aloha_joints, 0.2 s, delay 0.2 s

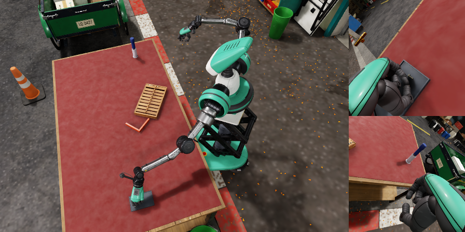R joints -13 110 29 104 103 -53 9, 540 -349 263, 0 0 -100, 97 26 0, 2, tips 18 34 106, 18 59 108, 6 43 74, -10 40 66, -21 39 59. L joints 26 57 29 38 2 -68 62, 275 864 -2, -1 3 -100, 34 -94 -3, 0, tips 17 -38 106, 20 -52 107, 6 -43 73, -10 -41 65, -21 -39 59. Torso joints 202. Base. Camera -162 1129 1579, 27 -49 -83, -89 -46 -2
[0.449, 0.999, 0.506, 0.667, 0.029, -1.179, 1.082, 0.00, 0.017, -0.038, 0.106, 0.020, -0.052, 0.107, 0.006, -0.043, 0.073, -0.010, -0.041, 0.065, -0.021, -0.039, 0.059, -0.223, 1.923, 0.498, 1.809, 1.805, -0.924, 0.164, 0.02, 0.018, 0.034, 0.106, 0.018, 0.059, 0.108, 0.006, 0.043, 0.074, -0.010, 0.040, 0.066, -0.021, 0.039, 0.059, 0.202, 0.000, 0.000, 0.000]

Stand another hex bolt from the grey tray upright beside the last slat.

[0.458, 1.000, 0.501, 0.657, 0.027, -1.174, 1.081, 0.00, 0.017, -0.039, 0.106, 0.020, -0.051, 0.107, 0.006, -0.043, 0.071, -0.010, -0.041, 0.063, -0.021, -0.040, 0.057, -0.223, 1.924, 0.498, 1.810, 1.805, -0.924, 0.165, 0.02, 0.018, 0.035, 0.106, 0.018, 0.059, 0.108, 0.006, 0.043, 0.073, -0.010, 0.040, 0.066, -0.021, 0.039, 0.059, 0.202, 0.000, 0.000, 0.000]
